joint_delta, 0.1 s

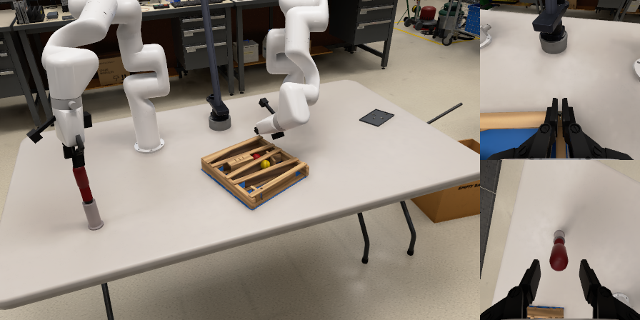R joints -8 0 -18 113 -6 61 45, 501 -567 262, 5 -13 -99, -93 -37 0, 58. L joints 23 17 2 132 33 81 -161, 255 98 86, -79 -24 -56, -27 96 -3, 6. Camera 1566 -413 833, -81 26 -53, 33 94 -4

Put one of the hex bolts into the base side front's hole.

L488537499472504536489494
